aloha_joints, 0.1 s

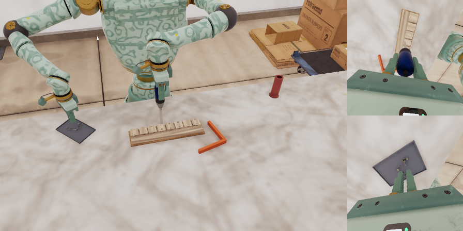R joints 46 76 -65 114 93 -85 -53, 368 -385 814, 0 2 -100, -89 -45 -1, 9. L joints 101 7 -95 82 127 -104 17, 486 -17 986, 0 0 -100, -100 -1 0, 37. Torso joints 317. Base. Camera 1365 -165 1711, -71 16 -69, 22 98 0
[1.770, 0.128, -1.659, 1.434, 2.211, -1.812, 0.304, 0.34, 0.796, 1.325, -1.127, 1.997, 1.627, -1.477, -0.933, 0.08, 0.317, 0.000, 0.000, 0.000]

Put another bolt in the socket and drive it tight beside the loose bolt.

[1.772, 0.129, -1.658, 1.436, 2.212, -1.812, 0.304, 0.25, 0.769, 1.315, -1.137, 1.969, 1.588, -1.442, -0.989, 0.09, 0.317, 0.000, 0.000, 0.000]
